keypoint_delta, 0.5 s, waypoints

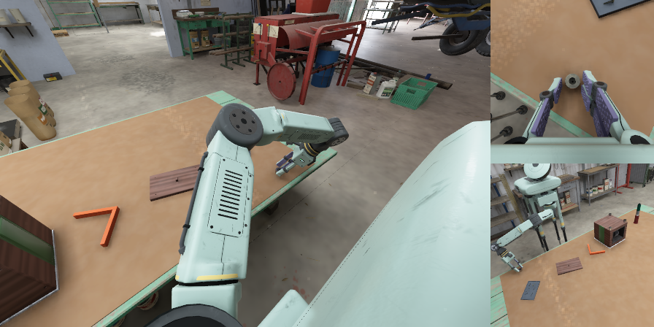R 149 527 536, -52 84 19, 34 0 94, 36. Base. Head -40 43. Camera 554, 0 68 73, 100 0 0

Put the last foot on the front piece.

R482480507528519484532518493 B500500500
